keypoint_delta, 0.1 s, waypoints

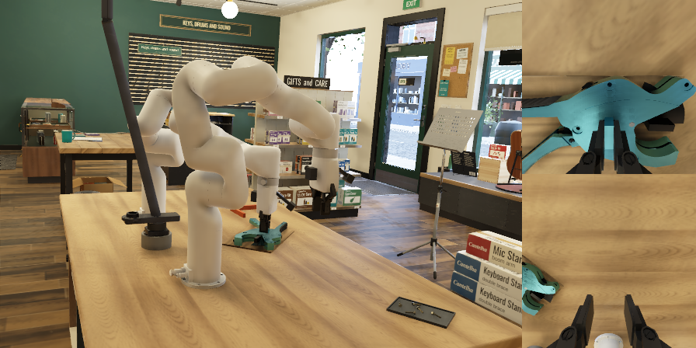R 203 333 1432, 0 100 0, 41 0 -91, 40. L 40 471 1669, -1 100 -1, -34 -2 -94, 10. Camera 1293, 1 17 99, 100 -6 0

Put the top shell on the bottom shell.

R529517480525507472497487455 L501498501493499483505500513
